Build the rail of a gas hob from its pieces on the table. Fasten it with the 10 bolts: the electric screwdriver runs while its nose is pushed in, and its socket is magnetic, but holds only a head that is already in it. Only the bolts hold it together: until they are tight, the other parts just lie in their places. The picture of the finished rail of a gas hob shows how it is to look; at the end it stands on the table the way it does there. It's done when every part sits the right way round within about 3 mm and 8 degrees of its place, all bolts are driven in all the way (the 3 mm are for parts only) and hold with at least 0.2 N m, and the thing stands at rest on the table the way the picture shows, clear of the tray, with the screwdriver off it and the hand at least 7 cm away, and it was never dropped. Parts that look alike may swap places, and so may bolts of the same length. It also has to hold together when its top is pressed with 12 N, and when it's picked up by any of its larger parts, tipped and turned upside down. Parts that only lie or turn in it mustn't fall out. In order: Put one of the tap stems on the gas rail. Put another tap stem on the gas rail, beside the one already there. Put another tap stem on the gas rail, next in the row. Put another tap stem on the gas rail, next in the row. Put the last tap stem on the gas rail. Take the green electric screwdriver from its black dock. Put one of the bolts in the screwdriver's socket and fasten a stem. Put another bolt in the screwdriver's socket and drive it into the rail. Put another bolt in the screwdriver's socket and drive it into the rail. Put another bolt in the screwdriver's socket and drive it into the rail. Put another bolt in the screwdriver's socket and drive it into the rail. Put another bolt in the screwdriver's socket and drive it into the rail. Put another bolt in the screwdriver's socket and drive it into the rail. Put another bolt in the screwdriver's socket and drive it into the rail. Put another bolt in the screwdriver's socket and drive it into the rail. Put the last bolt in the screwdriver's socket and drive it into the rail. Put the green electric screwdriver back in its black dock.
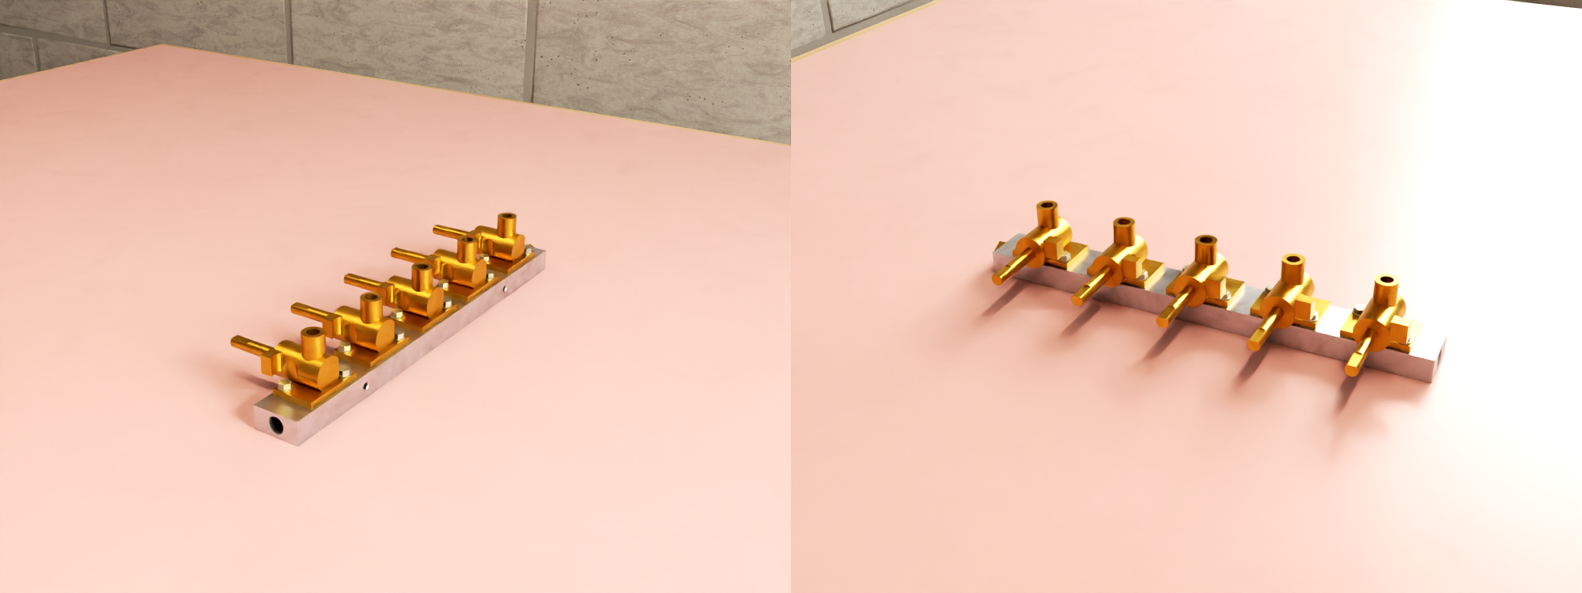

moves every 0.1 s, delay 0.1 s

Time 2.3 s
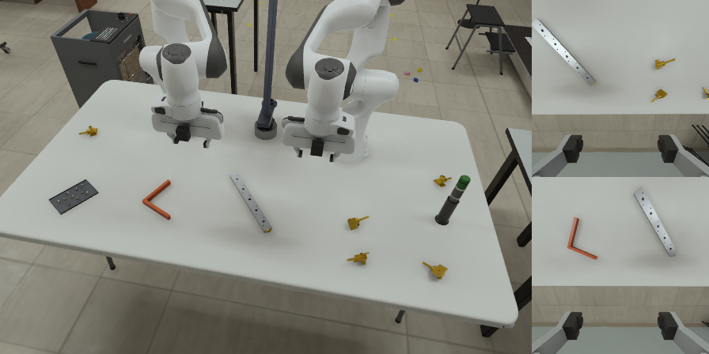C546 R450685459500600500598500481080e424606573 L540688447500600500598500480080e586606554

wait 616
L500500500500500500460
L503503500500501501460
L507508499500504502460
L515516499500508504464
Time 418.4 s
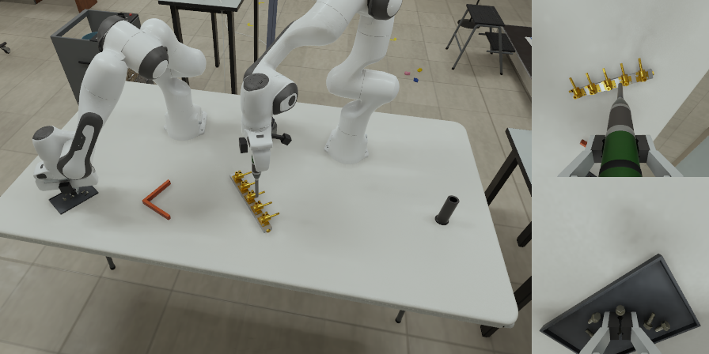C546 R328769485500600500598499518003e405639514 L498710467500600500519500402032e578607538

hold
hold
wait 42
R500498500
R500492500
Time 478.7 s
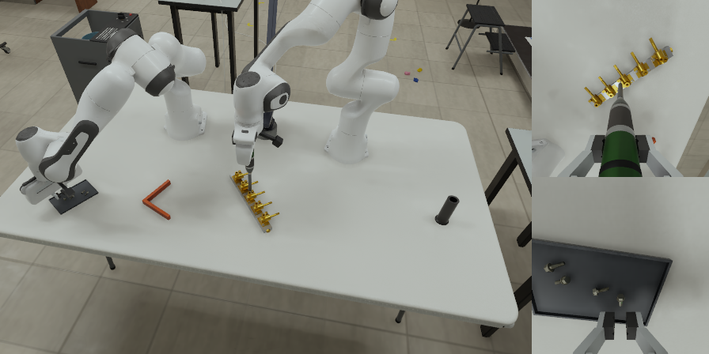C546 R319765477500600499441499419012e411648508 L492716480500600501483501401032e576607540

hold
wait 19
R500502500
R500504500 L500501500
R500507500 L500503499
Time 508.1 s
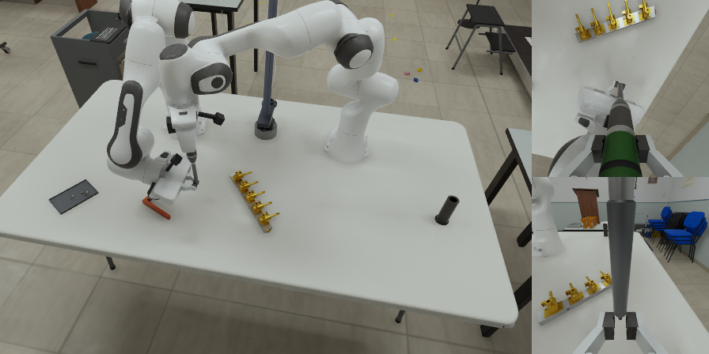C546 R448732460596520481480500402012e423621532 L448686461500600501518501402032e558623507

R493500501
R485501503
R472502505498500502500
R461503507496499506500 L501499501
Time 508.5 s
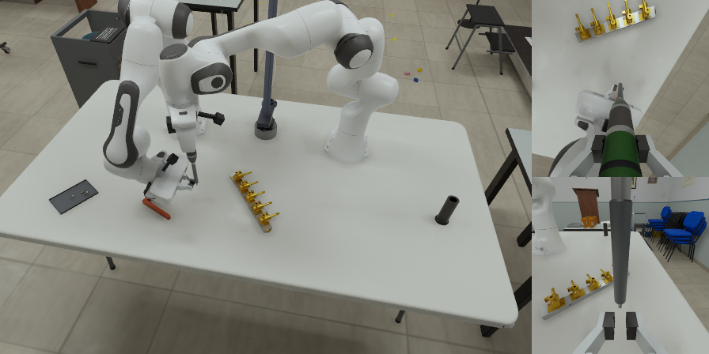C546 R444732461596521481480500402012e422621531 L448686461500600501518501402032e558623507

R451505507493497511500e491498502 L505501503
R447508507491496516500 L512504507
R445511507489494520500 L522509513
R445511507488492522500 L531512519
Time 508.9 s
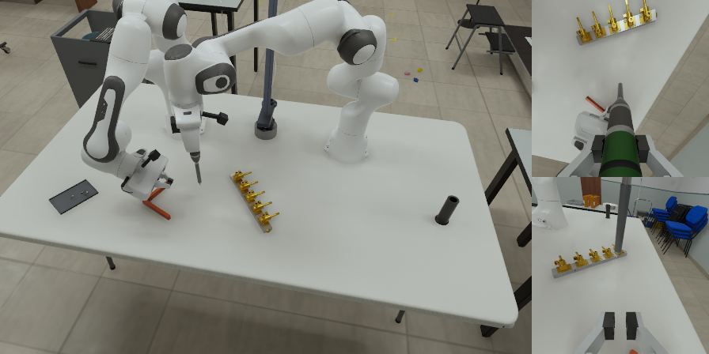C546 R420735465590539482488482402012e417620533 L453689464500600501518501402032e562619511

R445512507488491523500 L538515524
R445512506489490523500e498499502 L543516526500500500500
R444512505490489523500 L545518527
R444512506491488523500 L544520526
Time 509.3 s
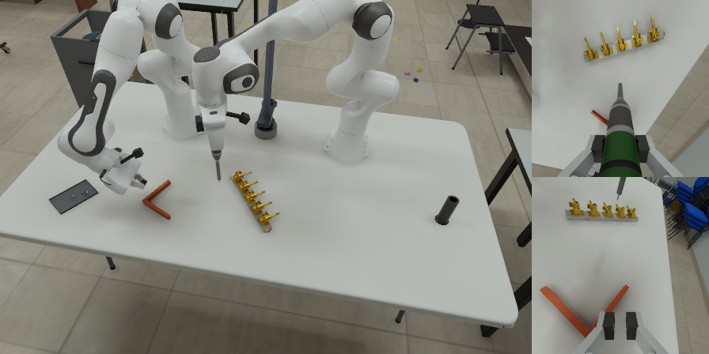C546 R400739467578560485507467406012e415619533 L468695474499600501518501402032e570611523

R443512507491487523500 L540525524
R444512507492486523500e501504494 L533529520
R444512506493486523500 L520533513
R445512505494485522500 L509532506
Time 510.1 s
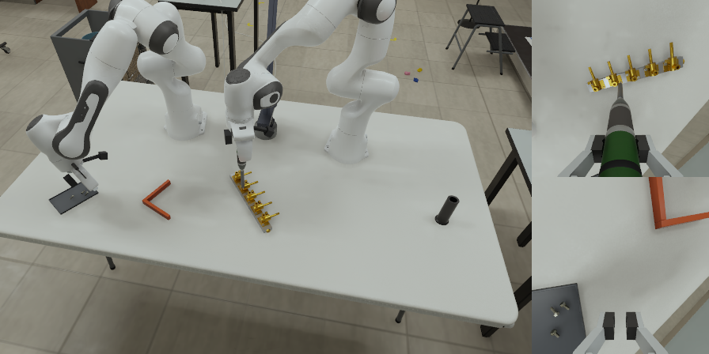C546 R352749473533594494566473430012e413625526 L485717484500600501518501402032e575608536

R445514506500482521500
R448518506500484519500e496523479
R461523505501488514500
R476526504501492510500
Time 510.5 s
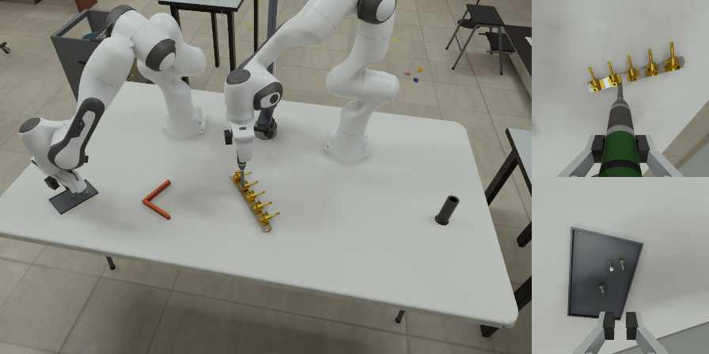C546 R330756476507600499586493449012e412633518 L485717484500600501518501402032e575608536

R488523502
R497518500
R500509499
hold
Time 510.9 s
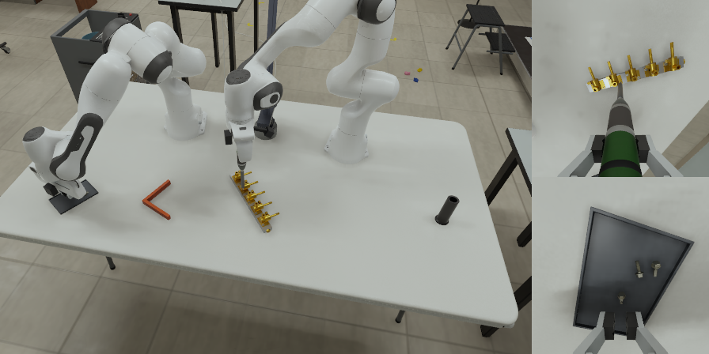C546 R326765477501600500589499454012e409641512 L485717484500600501518501402032e575608536

hold
R500500500
hold
hold
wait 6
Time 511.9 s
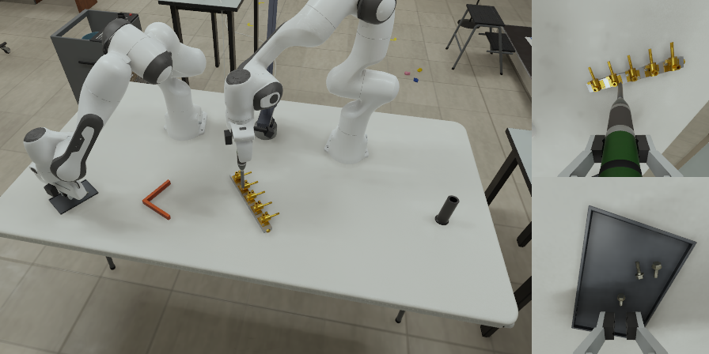C546 R326765477501600500589499453012e409641512 L485717484500600501518501402032e575608536

hold
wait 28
R500501500 L500500499
R501504501 L499501498
R501506501500501500500 L499502498
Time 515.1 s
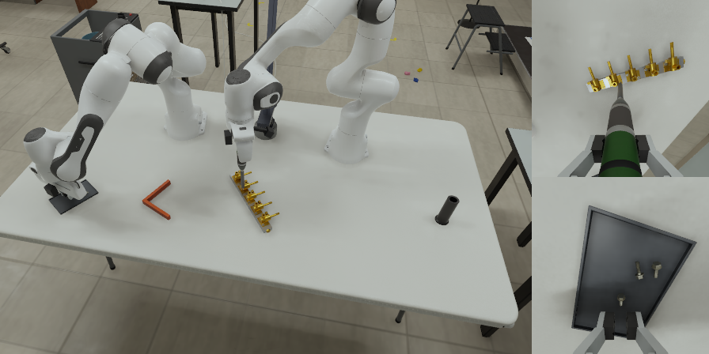C546 R326765477501600500589499453012e409641512 L485717484500600501518501402032e575608536

R501507500 L500502499
R500506500 L500503500
R500504500 L500503500
R499503500 L500502500
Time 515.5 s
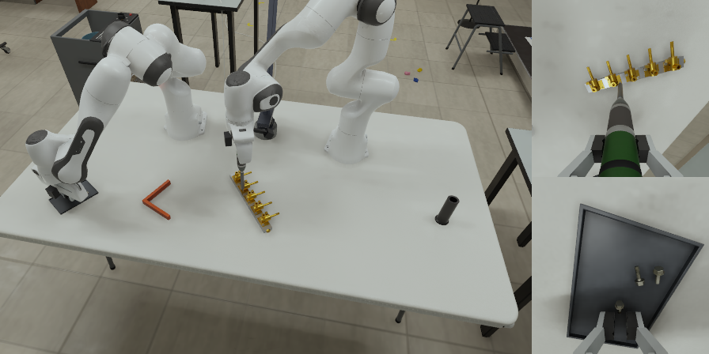C546 R326768477501600500588499453012e408643511 L485718483500600501518501402032e574608534

R500502500 L500502500
R500502501 L500502500
L500502500
R500501500500500500488 L500501500
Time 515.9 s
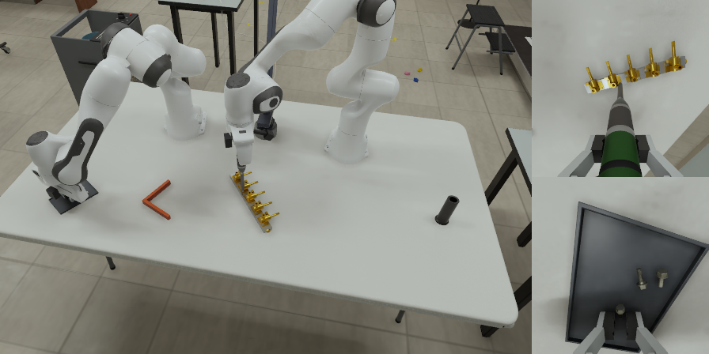C546 R326769477501600500588499453012e408643511 L485719483500600501518501402032e574608533

R500501500 L500501500
L500502500
hold
hold
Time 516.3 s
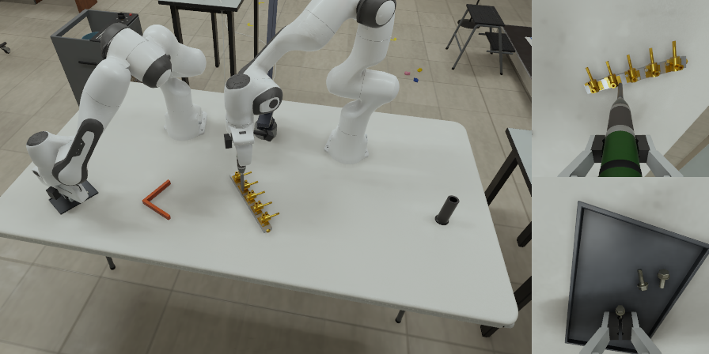C546 R326769477501600500588499453003e407643511 L485720483500600501518501402032e574608532

hold
hold
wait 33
R500498500
R500493500 L500501500
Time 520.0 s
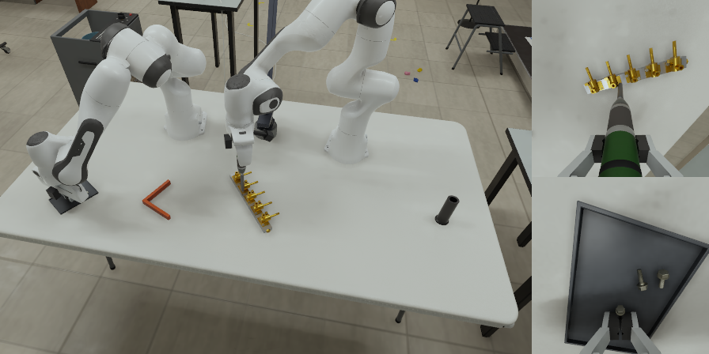C546 R326769477501600500588499453003e408643511 L485720483500600501518501402032e574608532

R502485500500501500500 L500503500
R508476499500503497500 L500504500
R519471496500505494500e512479515 L500504500
R535474494499510489500 L500504500
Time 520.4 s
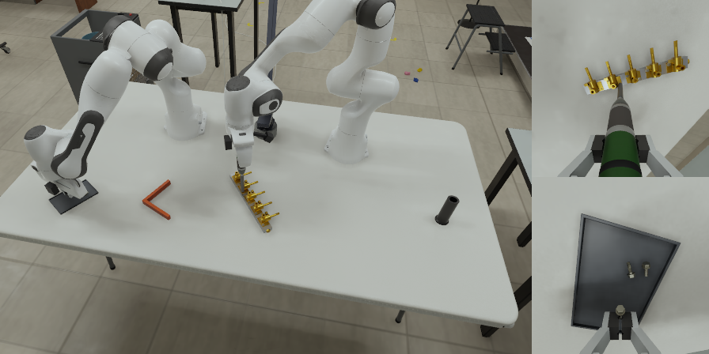C546 R329761477503600499587497450003e409639514 L485721483500600501518501402032e573609531

R549480493499513485500 L501505500
R554484493500515482500e509479519
R557487492501515481500 L501504500
R557488492502515480500
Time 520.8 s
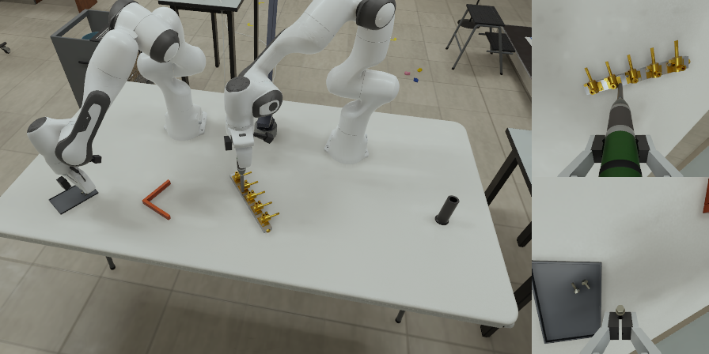C546 R349753474524597495572479434003e414629522 L485722483500600501518501402032e573609531

R557488492502515480500
R557489493503515480500
R557489493504515480500e504490512
R557489492505514480500
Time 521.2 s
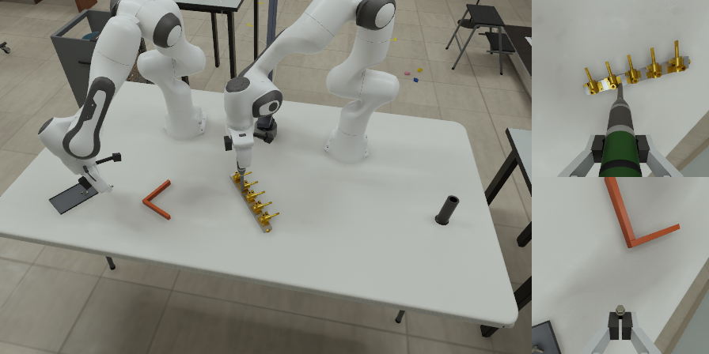C546 R372748471548587490547465419003e415623529 L485722483500600501518501402032e573609530

R556488492506513480500 L500504500
R556488492507512480500
R557488492507511479500
R557488492508511479500
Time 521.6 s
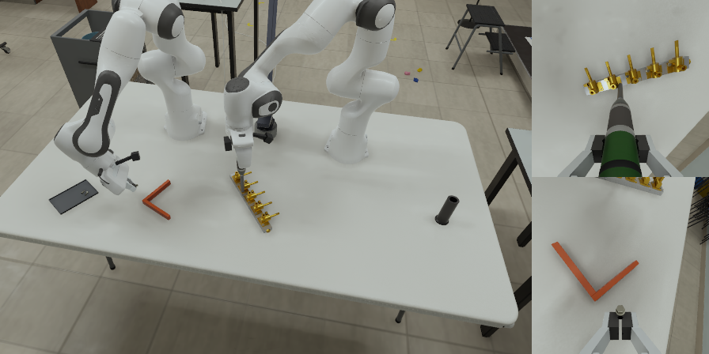C546 R399743467571569486517464408003e416619534 L484722483500600501518501402032e573609530

R556488492509510479500
R557487492509509479500e508501498 L501504501
R556487492510509479500
R556488493511508479500
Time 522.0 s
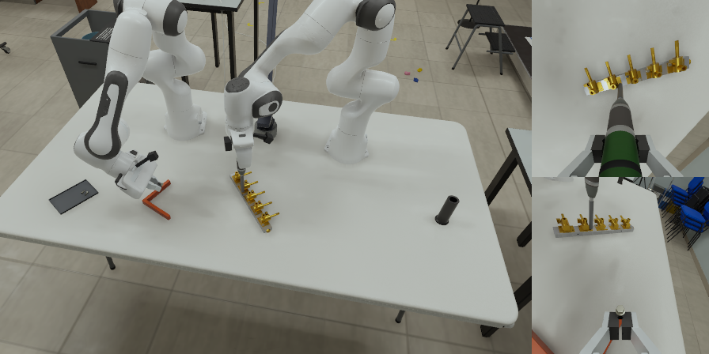C546 R420738464585551483496474403003e418619535 L485723483500600501518501402032e573609530

R554488494511506479500
R550489494510505481500
R542490494508504484500
R530493496506503488500
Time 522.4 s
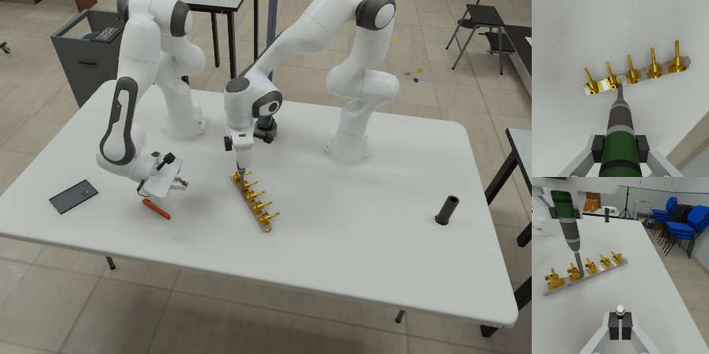C546 R441733461594529481483493402003e421620533 L485723483500600501518501402032e573609530

R518496498504502492500 L501504500
hold
R502500499
hold
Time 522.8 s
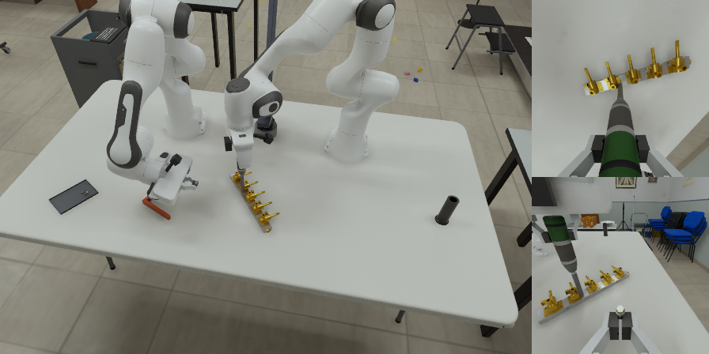C546 R448732460596520480480500402003e423621532 L485723483500600501518501402032e573609530

hold
hold
hold
hold
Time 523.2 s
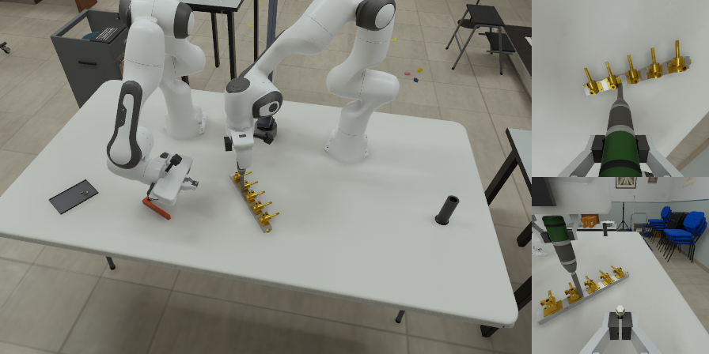C546 R448732460596520480480499402003e423621531 L485723483500600501518501402032e573609530

hold
L500504500
hold
hold
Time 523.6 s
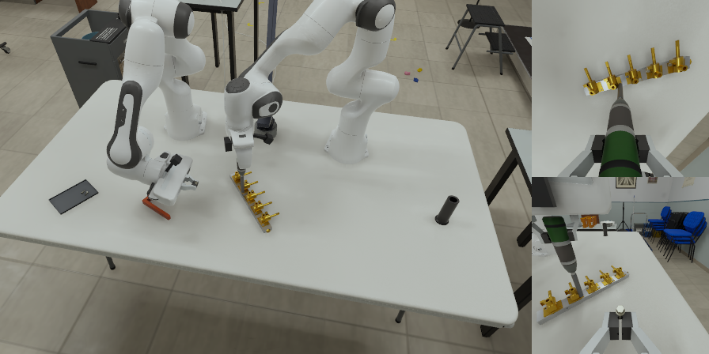C546 R448732460596521480480500402003e423621531 L484723483500600501518501402032e573609530

hold
hold
hold
hold
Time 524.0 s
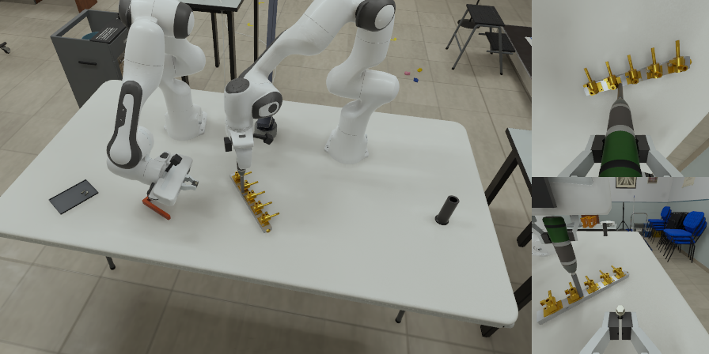C546 R448732460596521480480499402003e423621531 L484723483500600501518501402032e573609529

hold
hold
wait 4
L501502500
L501499500
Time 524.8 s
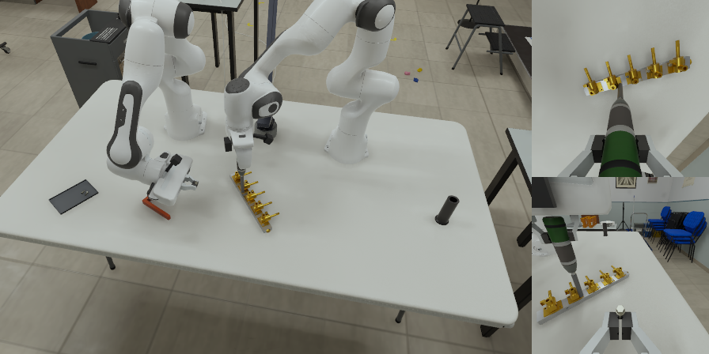C546 R448732460596521480480499402003e423621531 L485723483500600501518501402032e573609529

L501496500
L500492501
L500487500
L500483500
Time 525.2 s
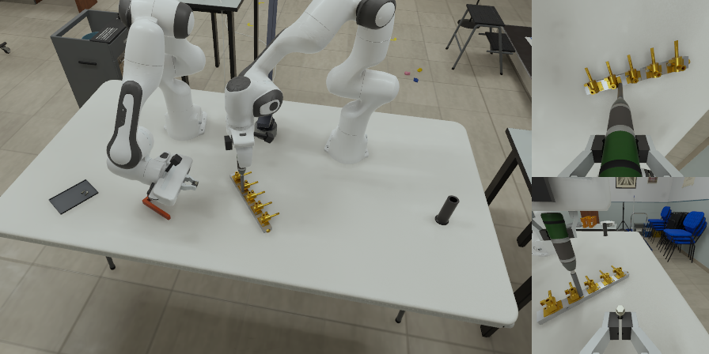C546 R448732460596520480480500402003e423621531 L485721483500600501518501402032e573609531

L500483500
L500482500
L500483500
L500486500
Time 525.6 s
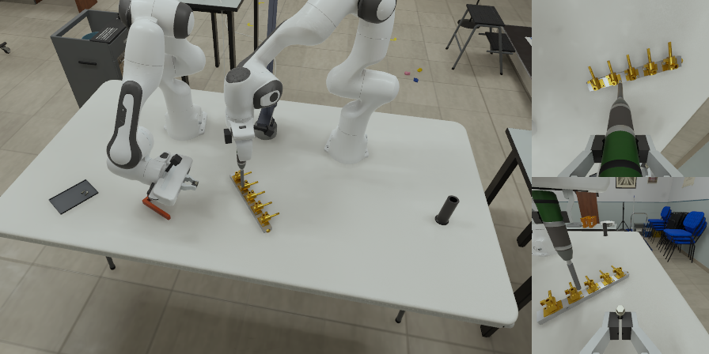C546 R448732460596520480480499402003e423621531 L485713483500600501518501402032e575607538

L500489501
L500492500
L499495500
hold
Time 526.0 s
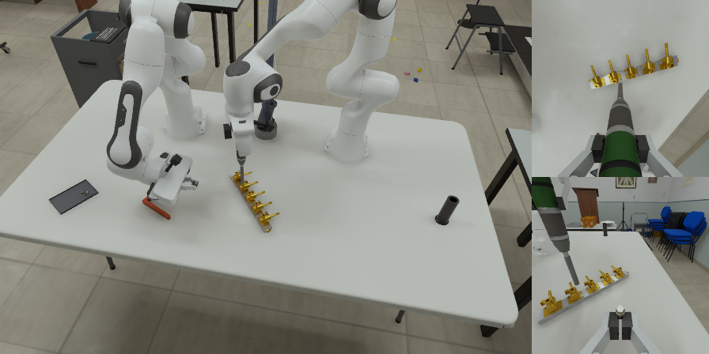C546 R448732460596521480480500402003e423621531 L485710483500600501518501402032e576607540

hold
L500499500
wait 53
L500497500
L500492500
L497486498500501500500
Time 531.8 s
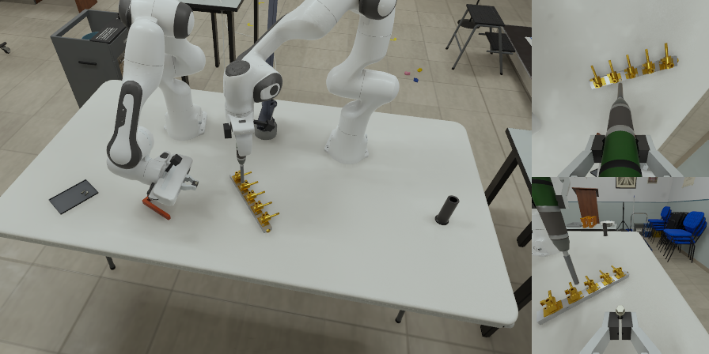C546 R448732460596521480480500402003e423621531 L485709483500600501518501402032e576607540

L490480494500504500500
L482476489500508500500
L474473484500512500500
L468472480500515500500
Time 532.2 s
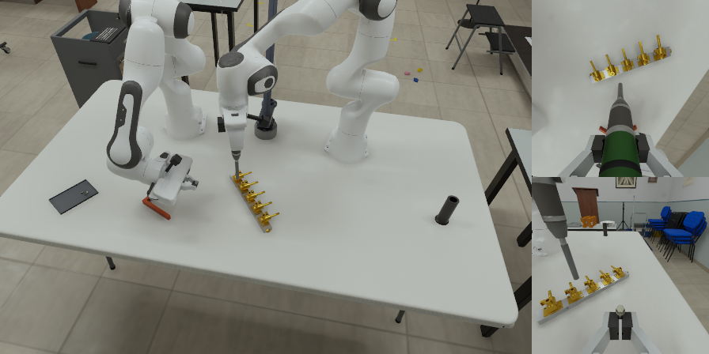C546 R448732460596521480480499402003e423621531 L479701480500600501509501400032e576607539

L465472478500516500500
L464472478500517500500
L464472478500517501500
L464473478500516501500e483518461
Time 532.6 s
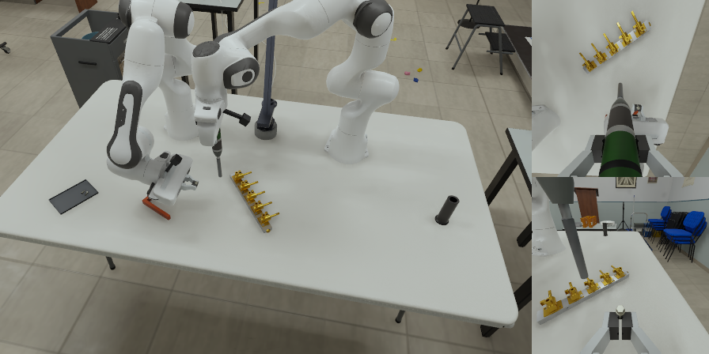C546 R448732460596521480480499402003e423621532 L465689471501600501484501401032e571611524

L465476479500515500500
L470484481500513500500
L477495486500510501500
L485504491499507501500
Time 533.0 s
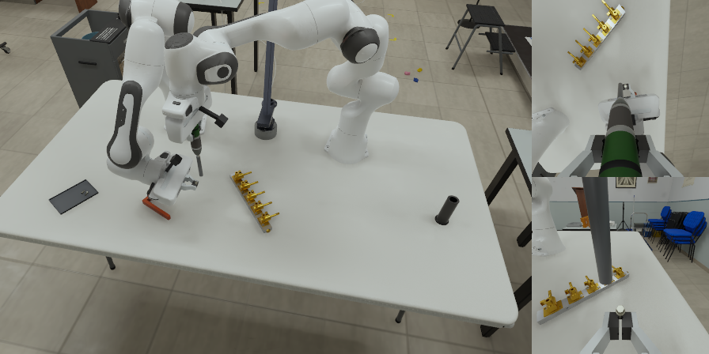C546 R448732460596521480480499402003e423621532 L451680462500600501464501407032e562620509

L493509496
L497508500
hold
R500499500
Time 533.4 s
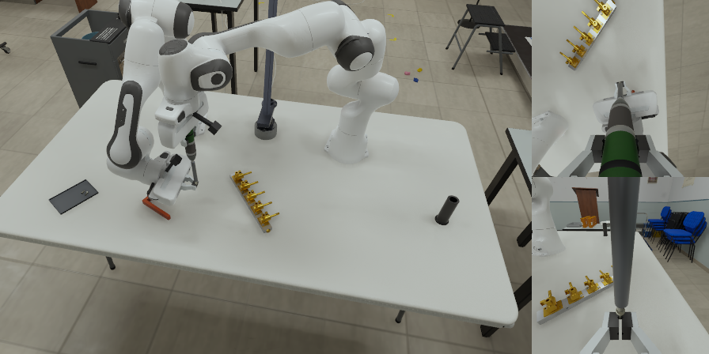C546 R448732460596521480480499402003e423621531 L448684461500600500459500409032e559623506

hold
hold
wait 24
L500500500
L500501500
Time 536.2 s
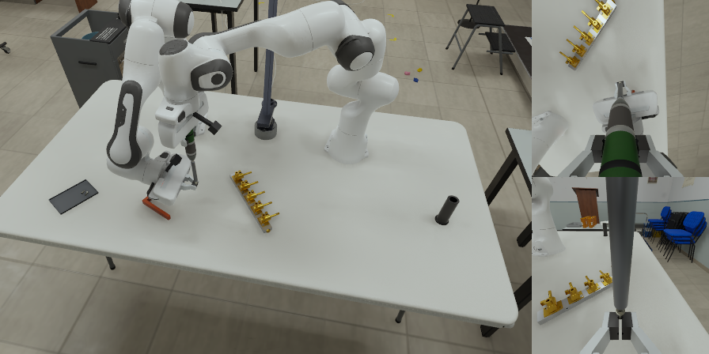C546 R448732460596521480480500402003e423621532 L448684461500600500460500409032e559623506

L500502500
L500502500
L500502500
L500501500
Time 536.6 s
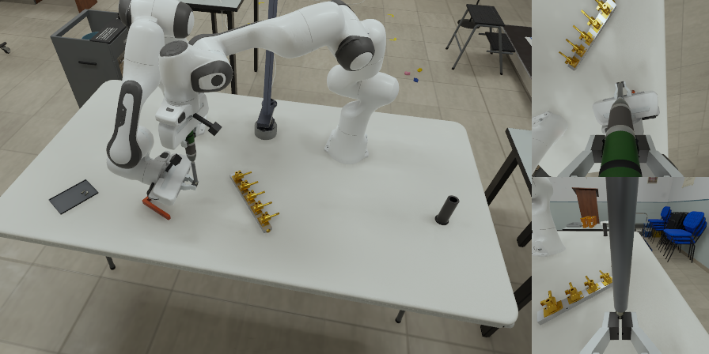C546 R448732460596521480480499402003e423621532 L448685461500600500460500409032e559623506

L500501500
L500501500
L500502500
L500502500
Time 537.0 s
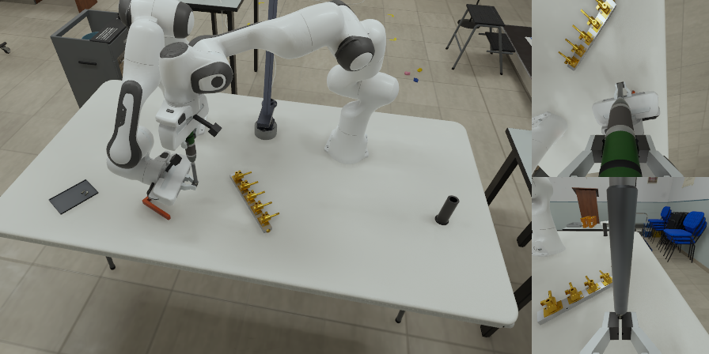C546 R448732460596521480480499402003e423621532 L448686461500600500460500409032e559623506

hold
hold
R500500500
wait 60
R500501500500500500515
R500501500500500500509
hold
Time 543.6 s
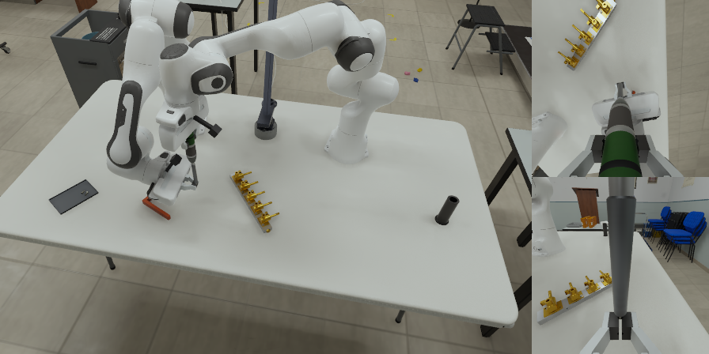C546 R448732460596520480480500402003e423621532 L448686461500600500460500409032e559623506

R500499500
hold
hold
hold
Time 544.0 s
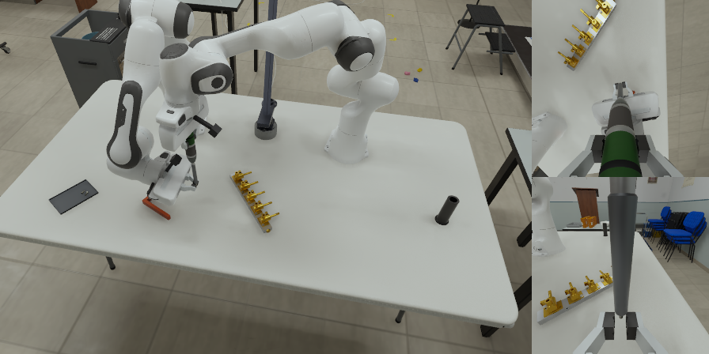C546 R448732460596521480480500402012e423621532 L448686461500600500460500409032e559623506

R495500501
R489500503
R477501505500500501500
R467502507501500503500e494500500 L501499501
R456505509502500508500 L504501503
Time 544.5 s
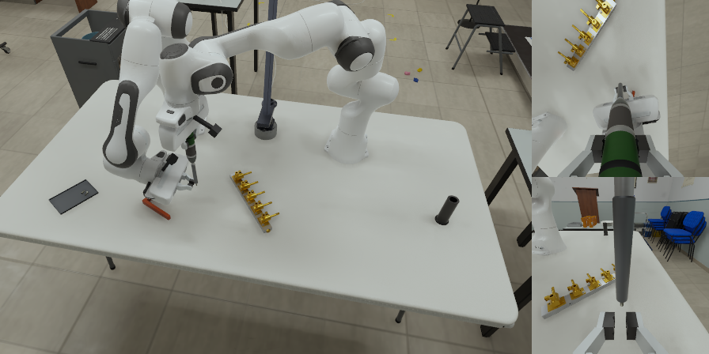C546 R441732462596522480480499402012e420621531 L448686461500600500460500409032e559623506

R451508510503500513509 L508502507
R448510510504500516500 L515506514
R448511511505500518500 L523508520
R448511511505500519500 L530511526
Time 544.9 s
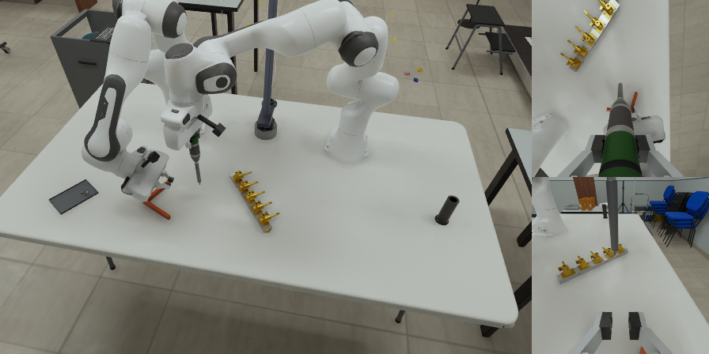C546 R423735465591537481480500402021e417619533 L452688464500600500460500409032e562620509

R448512511505500520500e498496506 L535513529
R448513510505500521500 L538515531
R448513510505501521500 L538515530
R447512510505501520500 L537516530
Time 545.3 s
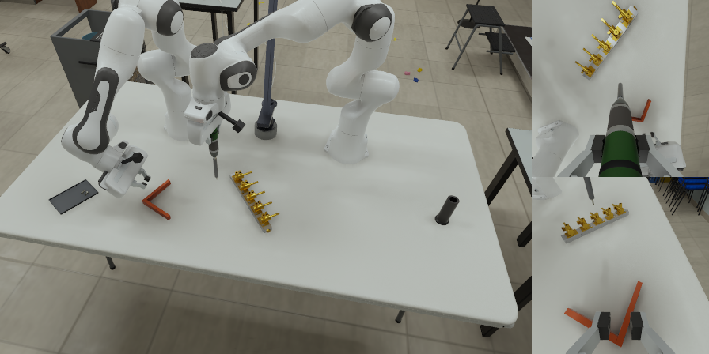C546 R401740470577562485479501402021e415618536 L466694476499600500459500409032e571610525

R447512511505501520500 L536518530
R448512512505501521500e504503495 L532522528
R448512512505501521500 L527527524
R448512512505501521500 L517531514
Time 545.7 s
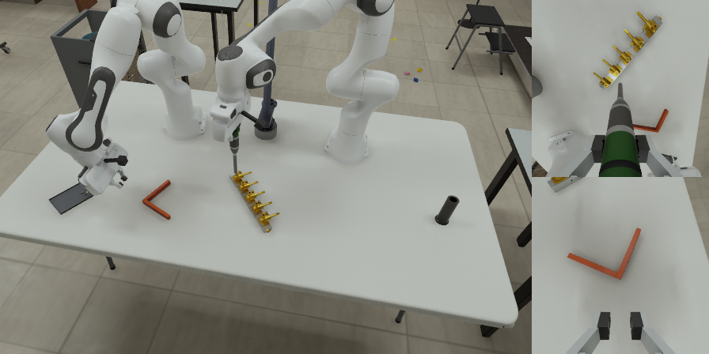C546 R378745475556582488477502403021e415619535 L481702489499600500459500409032e576607546

R447512512504501521500 L507530506
R448512511504500521500e508513483 L502524502
R447512511505501521500 L501515501
R448515510505501520500 L500507501
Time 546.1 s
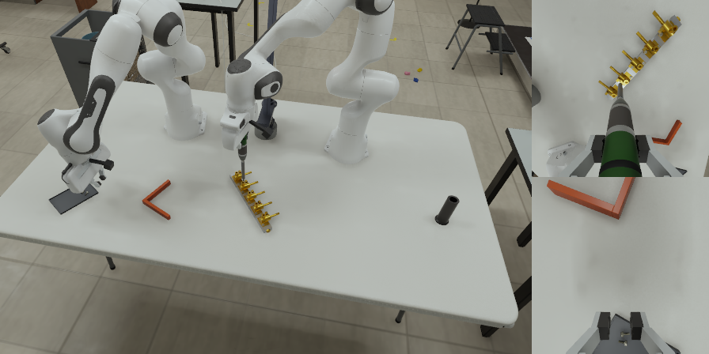C546 R356750480530595493476501403021e417622529 L485715493500600500460500408032e576607545

R451519510504501519500
R464524507503501515500
R477526505502501510500
R489523503500500506500
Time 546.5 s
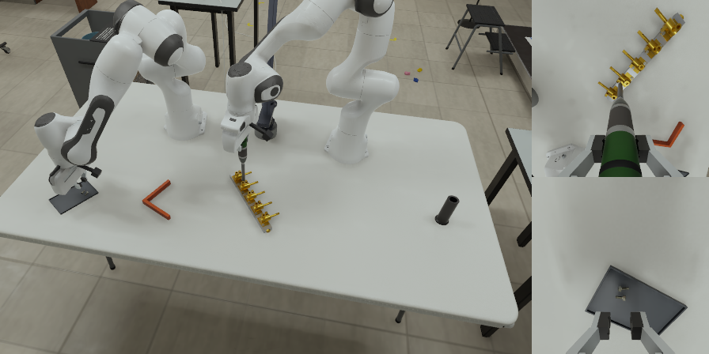C546 R337757484505600499474501403021e417632519 L486717493500600500459500409032e575607544

R497517502e499513490
R500509500500500501500
hold
hold
